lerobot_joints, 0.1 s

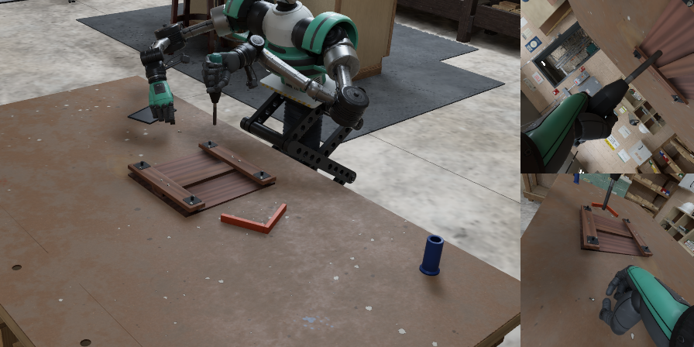R joints 77 39 -64 96 86 -64 -6, 539 -32 795, -20 11 -97, 53 85 -1, 0, tips 18 36 106, 18 58 108, 7 43 74, -10 41 66, -21 39 59. L joints 68 54 -45 131 7 -82 -31, 595 244 1022, 69 71 -9, -69 70 19, 0, tips 36 -65 102, 20 -36 71, 5 -34 71, -9 -29 68, -21 -28 67. Torso joints 142. Base. Camera 1723 1672 1714, -60 -65 -47, -75 66 5
{"right_j1.pos": 77.0, "right_j2.pos": 38.9, "right_j3.pos": -64.2, "right_j4.pos": 95.7, "right_j5.pos": 86.0, "right_j6.pos": -64.3, "right_j7.pos": -6.1, "right_grip.pos": 0, "right_thumb_x.pos": 17.6, "right_thumb_y.pos": 36.4, "right_thumb_z.pos": 106.4, "right_index_x.pos": 18.3, "right_index_y.pos": 58.0, "right_index_z.pos": 108.1, "right_middle_x.pos": 6.6, "right_middle_y.pos": 43.4, "right_middle_z.pos": 74.3, "right_ring_x.pos": -9.6, "right_ring_y.pos": 40.6, "right_ring_z.pos": 65.8, "right_little_x.pos": -20.8, "right_little_y.pos": 39.0, "right_little_z.pos": 59.4, "left_j1.pos": 67.8, "left_j2.pos": 53.9, "left_j3.pos": -45.3, "left_j4.pos": 131.5, "left_j5.pos": 7.3, "left_j6.pos": -82.2, "left_j7.pos": -31.1, "left_grip.pos": 0, "left_thumb_x.pos": 36.2, "left_thumb_y.pos": -65.3, "left_thumb_z.pos": 101.6, "left_index_x.pos": 19.8, "left_index_y.pos": -35.8, "left_index_z.pos": 70.8, "left_middle_x.pos": 5.4, "left_middle_y.pos": -34.3, "left_middle_z.pos": 70.7, "left_ring_x.pos": -8.8, "left_ring_y.pos": -29.3, "left_ring_z.pos": 67.6, "left_little_x.pos": -20.9, "left_little_y.pos": -28.1, "left_little_z.pos": 66.5, "t1.pos": 142.5, "forward.pos": 0.0, "left.pos": 0.0, "turn_left.pos": 0.0}

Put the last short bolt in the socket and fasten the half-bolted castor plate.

{"right_j1.pos": 76.3, "right_j2.pos": 39.7, "right_j3.pos": -64.6, "right_j4.pos": 98.6, "right_j5.pos": 84.1, "right_j6.pos": -63.3, "right_j7.pos": -2.9, "right_grip.pos": 0, "right_thumb_x.pos": 17.7, "right_thumb_y.pos": 36.5, "right_thumb_z.pos": 106.4, "right_index_x.pos": 18.3, "right_index_y.pos": 57.0, "right_index_z.pos": 107.9, "right_middle_x.pos": 6.6, "right_middle_y.pos": 43.0, "right_middle_z.pos": 74.3, "right_ring_x.pos": -9.6, "right_ring_y.pos": 40.6, "right_ring_z.pos": 65.8, "right_little_x.pos": -20.6, "right_little_y.pos": 39.0, "right_little_z.pos": 59.5, "left_j1.pos": 68.0, "left_j2.pos": 53.8, "left_j3.pos": -45.1, "left_j4.pos": 131.5, "left_j5.pos": 7.9, "left_j6.pos": -82.5, "left_j7.pos": -31.1, "left_grip.pos": 0, "left_thumb_x.pos": 34.1, "left_thumb_y.pos": -69.4, "left_thumb_z.pos": 99.4, "left_index_x.pos": 20.8, "left_index_y.pos": -44.8, "left_index_z.pos": 52.8, "left_middle_x.pos": 5.5, "left_middle_y.pos": -45.2, "left_middle_z.pos": 56.6, "left_ring_x.pos": -9.9, "left_ring_y.pos": -40.2, "left_ring_z.pos": 50.9, "left_little_x.pos": -22.6, "left_little_y.pos": -40.3, "left_little_z.pos": 47.6, "t1.pos": 142.6, "forward.pos": 0.0, "left.pos": 0.0, "turn_left.pos": 0.0}
